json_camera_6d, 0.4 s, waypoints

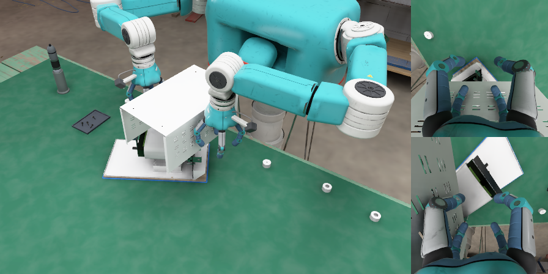R -158 -98 1087, 6 78 62, -5 -62 78, 70, tips 0 -42 123, 41 0 123, 0 41 123, -42 0 123. L 33 13 961, -4 72 69, 6 69 -72, 70, tips 0 42 123, 41 0 123, 0 -41 123, -42 0 123. Base. Camera 848, 0 -75 -66
{"right": {"position": [-0.158, -0.098, 1.087], "rotation": [-0.997, 0.074, -0.003, -0.048, -0.622, 0.782], "gripper": 0.070, "thumb": [0.000, -0.042, 0.123], "index": [0.041, 0.000, 0.123], "middle": [0.000, 0.041, 0.123], "ring": [-0.042, 0.000, 0.123]}, "left": {"position": [0.033, 0.013, 0.961], "rotation": [0.997, -0.013, 0.074, 0.062, 0.693, -0.719], "gripper": 0.070, "thumb": [0.000, 0.042, 0.123], "index": [0.041, 0.000, 0.123], "middle": [0.000, -0.041, 0.123], "ring": [-0.042, 0.000, 0.123]}, "base": [0.000, 0.000, 0.000]}

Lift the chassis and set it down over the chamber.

{"right": {"position": [-0.154, -0.100, 1.086], "rotation": [-0.997, 0.076, -0.030, -0.071, -0.629, 0.774], "gripper": 0.073, "thumb": [0.000, -0.044, 0.123], "index": [0.041, 0.000, 0.123], "middle": [0.000, 0.041, 0.123], "ring": [-0.048, 0.000, 0.123]}, "left": {"position": [0.023, 0.004, 0.966], "rotation": [0.998, -0.007, 0.066, 0.053, 0.685, -0.727], "gripper": 0.078, "thumb": [0.000, 0.042, 0.123], "index": [0.041, 0.000, 0.123], "middle": [0.000, -0.050, 0.122], "ring": [-0.048, 0.000, 0.122]}, "base": [0.000, 0.003, -0.045]}
